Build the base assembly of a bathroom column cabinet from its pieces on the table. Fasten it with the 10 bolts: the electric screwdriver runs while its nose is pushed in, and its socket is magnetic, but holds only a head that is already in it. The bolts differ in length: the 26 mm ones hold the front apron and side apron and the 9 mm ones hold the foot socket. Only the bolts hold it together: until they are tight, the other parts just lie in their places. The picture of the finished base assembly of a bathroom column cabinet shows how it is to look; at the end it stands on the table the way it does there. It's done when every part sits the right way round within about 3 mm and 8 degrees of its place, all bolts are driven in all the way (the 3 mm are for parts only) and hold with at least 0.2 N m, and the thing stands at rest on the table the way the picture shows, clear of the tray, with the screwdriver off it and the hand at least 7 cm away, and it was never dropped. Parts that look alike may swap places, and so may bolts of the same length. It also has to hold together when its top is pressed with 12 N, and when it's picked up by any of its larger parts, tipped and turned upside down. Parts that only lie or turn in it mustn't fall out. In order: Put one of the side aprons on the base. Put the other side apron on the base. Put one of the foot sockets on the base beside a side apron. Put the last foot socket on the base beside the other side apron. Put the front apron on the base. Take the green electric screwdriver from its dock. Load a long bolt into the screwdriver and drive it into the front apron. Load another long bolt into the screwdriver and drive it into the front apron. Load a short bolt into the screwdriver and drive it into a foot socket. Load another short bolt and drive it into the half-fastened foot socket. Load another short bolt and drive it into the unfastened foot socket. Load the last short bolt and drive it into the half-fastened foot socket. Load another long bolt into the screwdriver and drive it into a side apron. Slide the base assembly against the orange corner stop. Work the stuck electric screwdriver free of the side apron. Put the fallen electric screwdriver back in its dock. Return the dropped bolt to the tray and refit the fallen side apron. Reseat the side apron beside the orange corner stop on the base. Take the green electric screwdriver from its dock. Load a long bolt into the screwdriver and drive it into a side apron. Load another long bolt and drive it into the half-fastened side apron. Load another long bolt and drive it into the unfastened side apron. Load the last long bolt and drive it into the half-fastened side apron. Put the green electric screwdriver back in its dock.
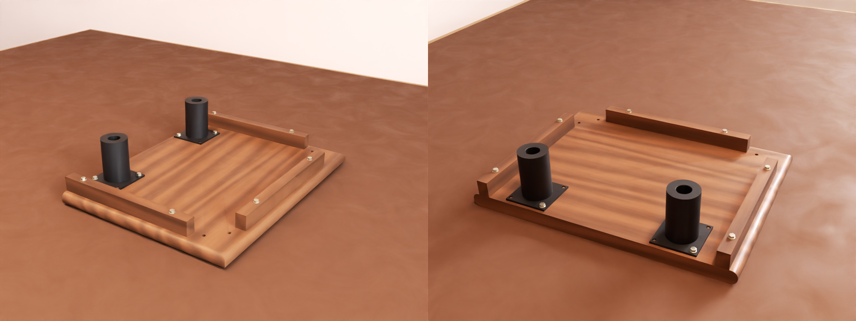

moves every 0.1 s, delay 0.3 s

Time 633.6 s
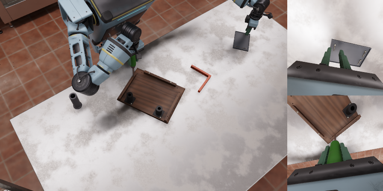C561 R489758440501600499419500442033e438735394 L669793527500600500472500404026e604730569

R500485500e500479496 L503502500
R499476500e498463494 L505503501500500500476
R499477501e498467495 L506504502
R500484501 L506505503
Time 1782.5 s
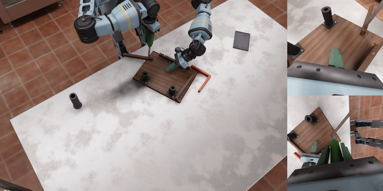C561 R510751476500600501437499578036e440702444 L537794453429567478495526596000e586740539

hold
hold
hold
hold
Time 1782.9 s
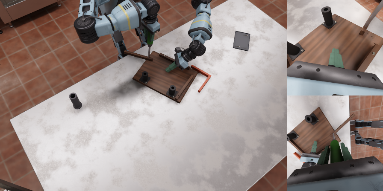C561 R510751476500600501437499578036e440702444 L537794453429567478495526596000e586740539

hold
hold
hold
hold
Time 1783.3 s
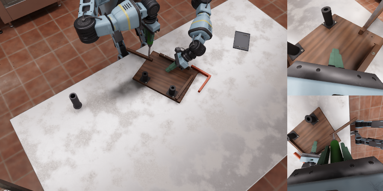C561 R510751476500600501437499578036e440702444 L537794453429567478495526596000e586740539

hold
hold
hold
hold
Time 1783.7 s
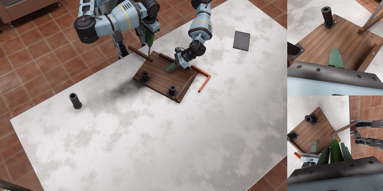C561 R510751476500600501437499578036e440702444 L537794453429567478495526596000e586740539

hold
hold
hold
hold
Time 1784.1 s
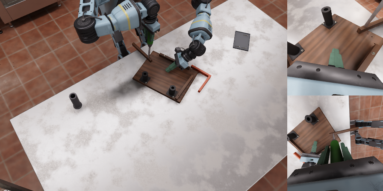C561 R510751476500600501437499578036e440702444 L537794453429567478495526596000e586740539

hold
hold
hold
hold
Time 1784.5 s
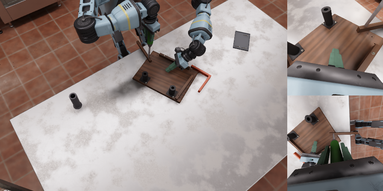C561 R510751476500600501437499578036e440702444 L537794453429567478495526596000e586740539

hold
hold
hold
hold
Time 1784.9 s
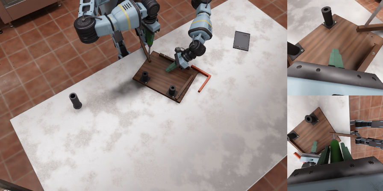C561 R510751476500600501437499578036e440702444 L537794453429567478495526596000e586740539

hold
hold
hold
hold
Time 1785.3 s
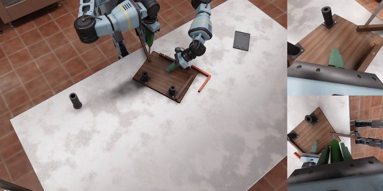C561 R510751476500600501437499578036e440702444 L537794453429567478495526596000e586740539

hold
hold
hold
hold
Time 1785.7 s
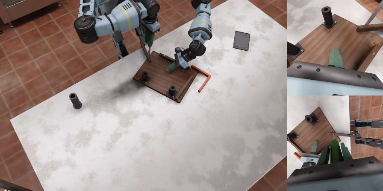C561 R510751476500600501437499578036e440702444 L537794453429567478495526596000e586740539

hold
hold
L500518501
hold
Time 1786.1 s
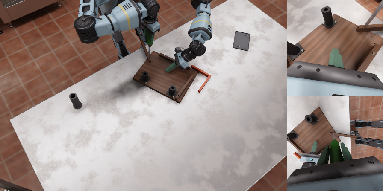C561 R510751476500600501437499578036e440702444 L537794453429567478495526596000e586740539

hold
hold
hold
hold
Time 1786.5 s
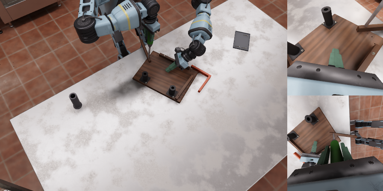C561 R510751476500600501437499578036e440702444 L537794453429567478495526596000e586740539

hold
hold
hold
hold
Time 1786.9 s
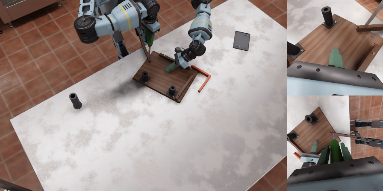C561 R510751476500600501437499578036e440702444 L537794453429567478495526596000e586740539

hold
hold
hold
hold
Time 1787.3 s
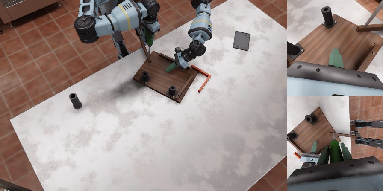C561 R510751476500600501437499578036e440702444 L537794453429567478495526596000e586740539

hold
hold
hold
hold
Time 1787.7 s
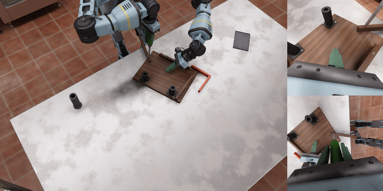C561 R510751476500600501437499578036e440702444 L537794453429567478495526596000e586740539

hold
hold
hold
hold
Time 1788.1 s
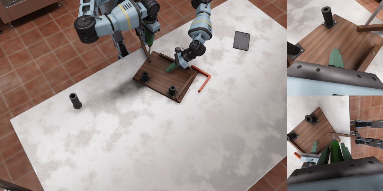C561 R510751476500600501437499578036e440702444 L537794453429567478495526596000e586740539

hold
hold
hold
hold
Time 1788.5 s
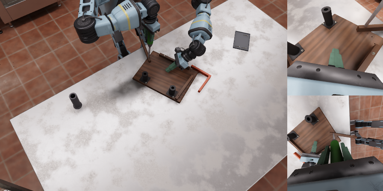C561 R510751476500600501437499578036e440702444 L537794453429567478495526596000e586740539

hold
hold
hold
hold
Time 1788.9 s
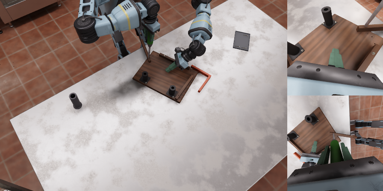C561 R510751476500600501437499578036e440702444 L537794453429567478495526596000e586740539

hold
hold
hold
hold
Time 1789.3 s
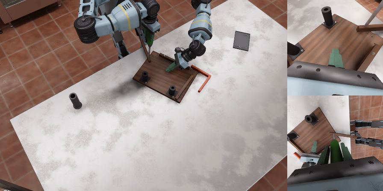C561 R510751476500600501437499578036e440702444 L537794453429567478495526596000e586740539

hold
hold
hold
hold
